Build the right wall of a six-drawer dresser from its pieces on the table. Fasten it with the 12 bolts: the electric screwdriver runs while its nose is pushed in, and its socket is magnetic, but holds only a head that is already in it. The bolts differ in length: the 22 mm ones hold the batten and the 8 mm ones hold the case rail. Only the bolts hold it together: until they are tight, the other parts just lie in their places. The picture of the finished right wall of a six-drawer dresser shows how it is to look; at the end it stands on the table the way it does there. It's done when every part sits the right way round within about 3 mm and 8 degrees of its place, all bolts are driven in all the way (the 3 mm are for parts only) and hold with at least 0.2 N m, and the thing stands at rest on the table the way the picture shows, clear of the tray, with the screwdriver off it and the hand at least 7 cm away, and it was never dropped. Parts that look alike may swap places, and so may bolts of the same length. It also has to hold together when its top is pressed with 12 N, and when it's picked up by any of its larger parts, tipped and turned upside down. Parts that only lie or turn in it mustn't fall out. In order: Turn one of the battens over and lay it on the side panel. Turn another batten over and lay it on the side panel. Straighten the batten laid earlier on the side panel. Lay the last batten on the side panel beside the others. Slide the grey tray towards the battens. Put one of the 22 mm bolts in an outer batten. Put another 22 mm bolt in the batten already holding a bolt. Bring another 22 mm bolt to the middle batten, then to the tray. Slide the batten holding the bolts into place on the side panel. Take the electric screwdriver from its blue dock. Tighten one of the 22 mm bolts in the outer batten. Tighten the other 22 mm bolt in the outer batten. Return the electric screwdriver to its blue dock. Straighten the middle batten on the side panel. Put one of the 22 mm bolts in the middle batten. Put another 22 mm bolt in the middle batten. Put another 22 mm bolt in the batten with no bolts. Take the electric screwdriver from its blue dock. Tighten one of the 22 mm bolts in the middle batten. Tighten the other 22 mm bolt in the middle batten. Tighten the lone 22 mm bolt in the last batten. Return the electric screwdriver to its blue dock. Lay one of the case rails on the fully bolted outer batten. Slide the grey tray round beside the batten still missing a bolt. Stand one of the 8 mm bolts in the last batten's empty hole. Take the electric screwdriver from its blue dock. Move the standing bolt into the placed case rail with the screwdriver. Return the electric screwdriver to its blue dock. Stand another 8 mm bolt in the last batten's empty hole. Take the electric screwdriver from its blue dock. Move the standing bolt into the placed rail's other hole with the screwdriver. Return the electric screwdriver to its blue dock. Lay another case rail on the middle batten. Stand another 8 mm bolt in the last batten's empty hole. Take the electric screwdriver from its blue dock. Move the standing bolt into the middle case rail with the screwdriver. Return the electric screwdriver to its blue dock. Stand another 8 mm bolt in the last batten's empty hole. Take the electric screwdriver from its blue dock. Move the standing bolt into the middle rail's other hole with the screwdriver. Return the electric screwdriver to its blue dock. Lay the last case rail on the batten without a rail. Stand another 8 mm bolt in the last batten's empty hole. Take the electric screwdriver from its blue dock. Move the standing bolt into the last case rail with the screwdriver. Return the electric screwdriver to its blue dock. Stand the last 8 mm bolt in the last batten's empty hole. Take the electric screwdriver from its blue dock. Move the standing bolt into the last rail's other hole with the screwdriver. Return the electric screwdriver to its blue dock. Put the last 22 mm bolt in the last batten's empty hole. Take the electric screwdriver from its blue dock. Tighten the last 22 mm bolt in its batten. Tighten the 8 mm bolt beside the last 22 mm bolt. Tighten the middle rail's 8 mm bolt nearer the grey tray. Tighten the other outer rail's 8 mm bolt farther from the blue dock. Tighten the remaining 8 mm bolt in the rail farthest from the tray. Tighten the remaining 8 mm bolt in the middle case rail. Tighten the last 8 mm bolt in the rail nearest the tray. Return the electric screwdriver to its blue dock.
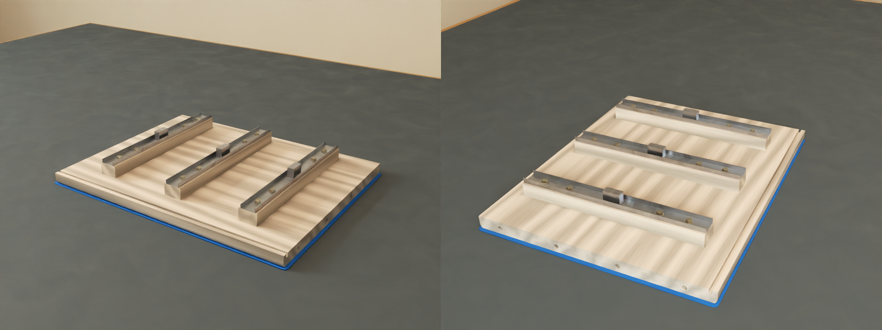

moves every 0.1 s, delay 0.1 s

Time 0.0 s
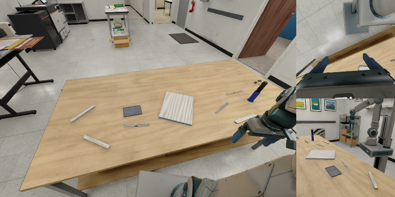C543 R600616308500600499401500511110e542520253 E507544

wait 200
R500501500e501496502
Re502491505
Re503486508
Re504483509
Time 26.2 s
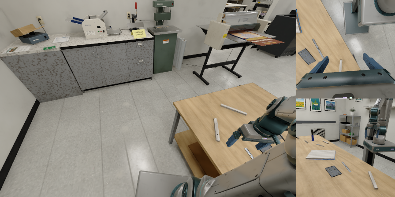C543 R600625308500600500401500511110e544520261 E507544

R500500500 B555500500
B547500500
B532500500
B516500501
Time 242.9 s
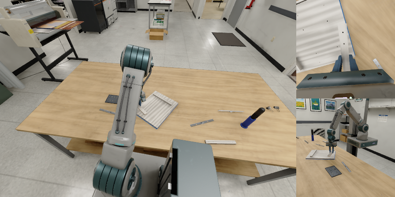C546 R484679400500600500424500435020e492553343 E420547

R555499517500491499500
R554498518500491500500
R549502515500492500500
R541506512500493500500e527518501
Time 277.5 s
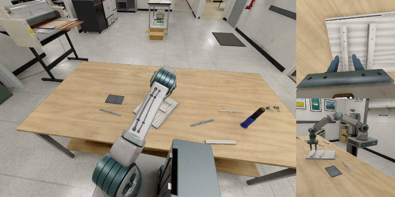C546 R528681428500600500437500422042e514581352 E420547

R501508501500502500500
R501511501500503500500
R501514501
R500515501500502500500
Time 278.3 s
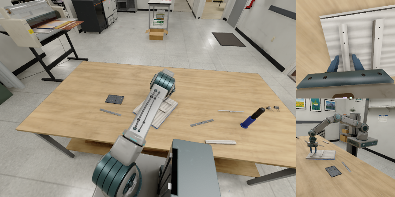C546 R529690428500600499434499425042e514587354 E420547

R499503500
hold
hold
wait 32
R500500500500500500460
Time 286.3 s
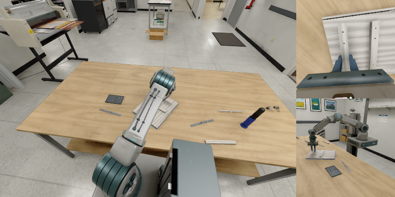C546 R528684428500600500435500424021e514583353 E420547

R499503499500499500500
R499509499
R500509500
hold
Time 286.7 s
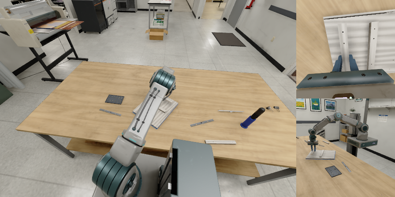C546 R528685428500600500437500422021e514583353 E420547

R500502500
hold
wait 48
R500501500
R500502499
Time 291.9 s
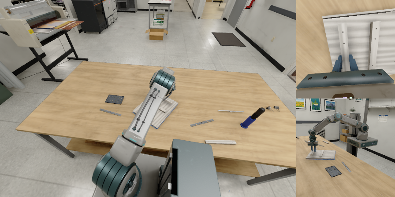C546 R528686428500600500437500422021e514584353 E420547

R500504499
R500504500
R499504500
R499503500
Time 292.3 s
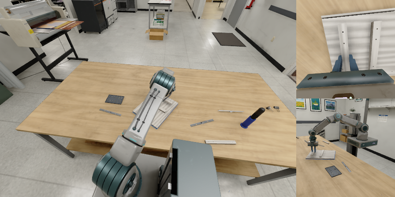C546 R528687428500600500437500422021e514585353 E420547

R500503500
R501504500
R501504500e504503499
R500503499
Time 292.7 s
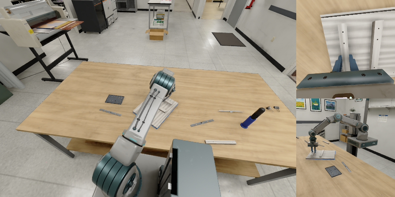C546 R528689428500600500437500422021e514585353 E420547

R500503499
R500503500
R500503500
R500502500
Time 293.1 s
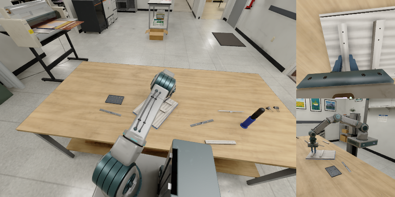C546 R528691428500600500437500422021e515587354 E420547

R499502499
R499502500
hold
R500502500
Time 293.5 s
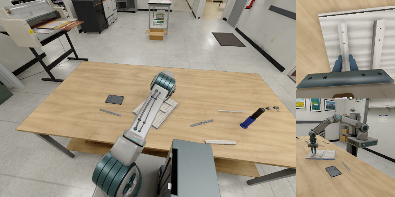C546 R528691428500600499437500422021e515587354 E420547

R500502500
R500503500
R500504500
R500500500
hold
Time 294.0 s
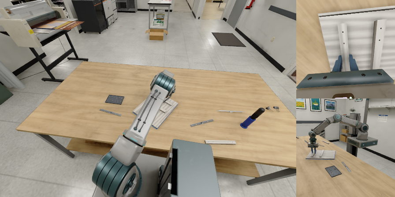C546 R528692428500600499437500422020e515588354 E420547

hold
hold
hold
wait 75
R500500500500500500519
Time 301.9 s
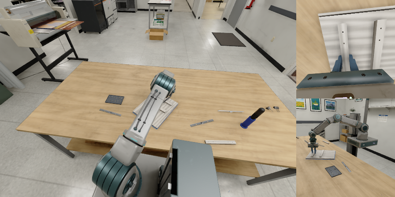C546 R528692428500600499437500422020e515588354 E420547

hold
hold
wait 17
R500498500
R500495500
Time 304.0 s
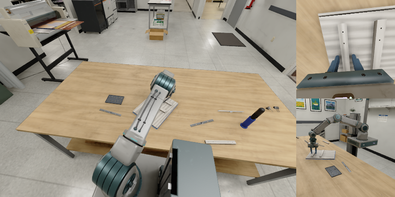C546 R528692428500600499437500422039e515588354 E420547

R500491499
R500485499
R501481495500503500500
R504480489500509500500
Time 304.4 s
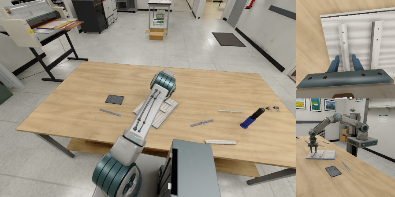C546 R528687428500600500437500422039e515583352 E420547

R509484479500517500500
R514490468500525500500
R518494459500532500500
R520496453500536500500
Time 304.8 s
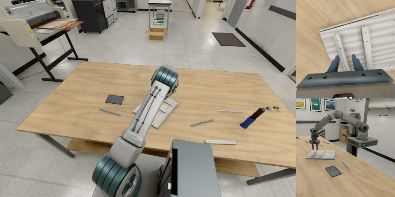C546 R532682418500600500418500442039e516572346 E420547

R521496452500537500505
R521498452499538500500
R521498452499538500500
R520498452499537500500
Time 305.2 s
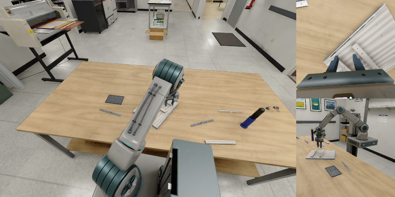C546 R540681401500600500401500485044e517563340 E420547

R521497452500537500500
R521498453500538500500e505484481
R520498453500538500500
R520498453499537500500
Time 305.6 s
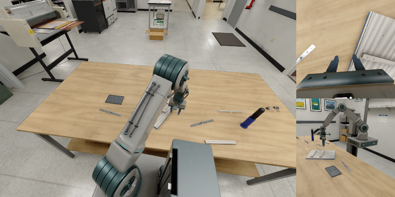C546 R550680380500600499410500544044e518554330 E420547

R520498453499537500500
R520499454500538500500
R520498454500538500500
R521498453500537500500
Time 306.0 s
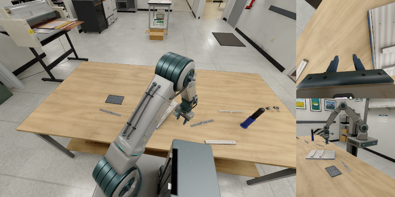C546 R558679361500600499445501583044e519550325 E420547

R521497455500536500500
R520497458500533500500
R516497465500528500500
R511497475500520500500
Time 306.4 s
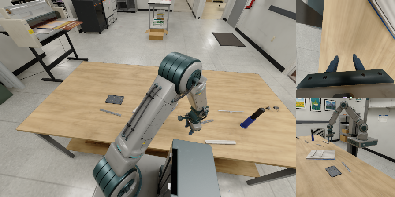C546 R566678343499600499491501600044e522547319 E420547

R506498485500512500500
R503499493
hold
hold
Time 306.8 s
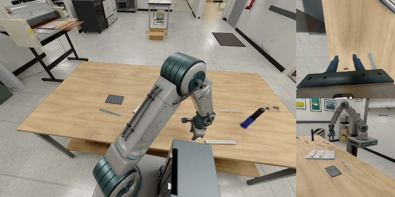C546 R569677338499600500506500600044e522547318 E420547

hold
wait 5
B498500500
R500500501 B490500502
R499500501 B477500504
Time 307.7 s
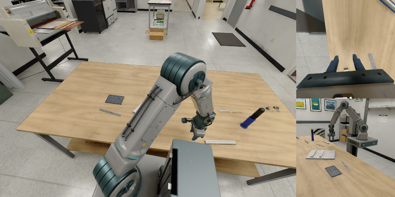C546 R569677338499600499506501600044e523547318 E420547

R499500502 B463500509
R498500503500499501500 B451499513
R497500505500498501500 B441499515
R497501505500498500500 B435499514
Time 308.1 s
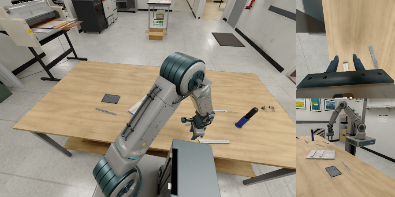C546 R568677338499600499505501600044e522547318 E420547

R499501502 B433499513
B435498514
B439499513
R500499500 B446499510
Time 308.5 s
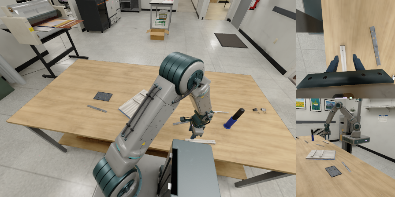C546 R567677340499600499503501600044e524547319 E420547

R502499498500501500500 B456499507
B469499506
R501500498500501500500 B484499502
R502500497500501500500
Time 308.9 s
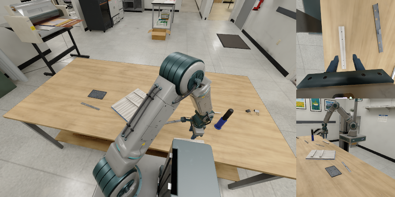C546 R567677339499600500504501600044e521547318 E420547

R502500496
R502500497500501500500
hold
hold
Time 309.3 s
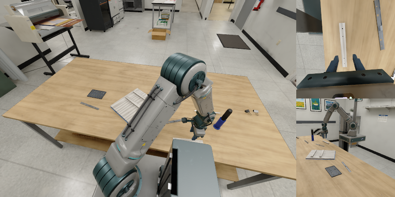C546 R569677338499600500506500600044e522547318 E420547

hold
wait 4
B500500500
hold
hold
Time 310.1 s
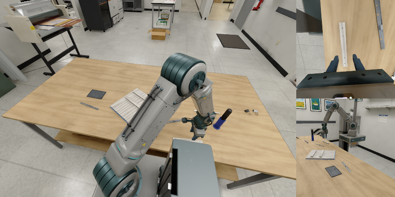C546 R569677338499600500506501600044e522547318 E420547

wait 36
R499502499500500500497
R497507499500501500500
R495514498
R492521497500502500500
R491525496500502500500
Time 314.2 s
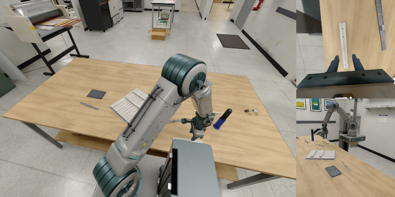C546 R568681337499600500507501600041e524549319 E420547

R492526497500502499500
R495524498
R497520500500501500500
R499515500
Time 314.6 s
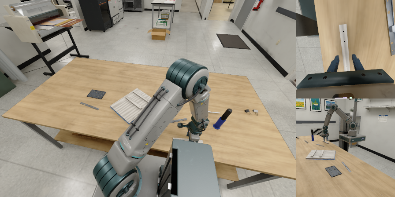C546 R565691336499600499509501600041e528555322 E420547

R500509501
R500505500
hold
hold
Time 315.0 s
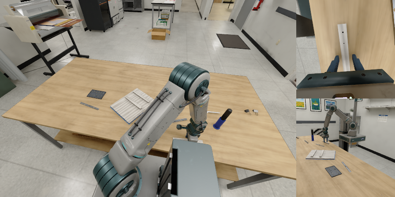C546 R565695336499600500510501600041e530557322 E420547

hold
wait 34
R500500500500500500460
R500500500500500500460
R500500500500500500460
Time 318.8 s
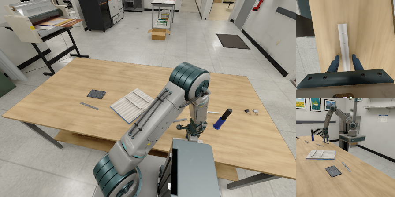C546 R565695336499600500510501600024e530557322 E420547

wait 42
R500499500
R500496500
R500493500
R500487501
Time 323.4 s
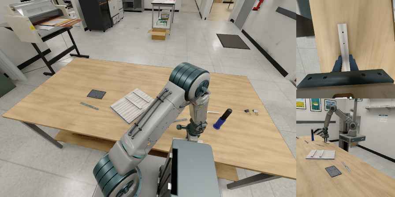C546 R565694336499600500510501600020e529556322 E420547

R499483502
R492480505500501500500
R484482508500502500500
R473486514500504500500
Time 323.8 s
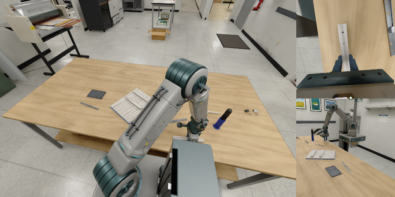C546 R563687338499600500511500599020e523551322 E420547

R465492520500506500500
R457496524500507500500
R453499526500508500500
R452498526500507500500
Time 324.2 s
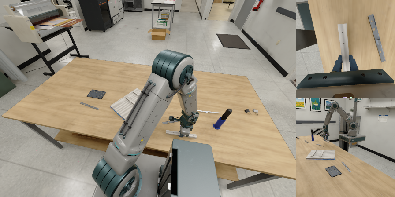C546 R550684344499600500518500598020e515548326 E420547

R452497528500507500500
R452496528500508500500
R451497528500508500500
R451497527500507500500e464497511
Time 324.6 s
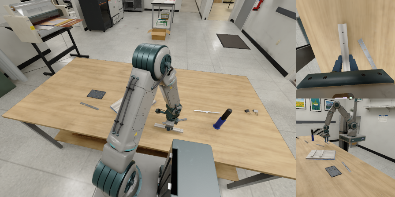C546 R531683355499600500528501596020e499545333 E420547

R452497526500507501500
R454497525500508501500
R454498526501508500500
R454497527500508500500
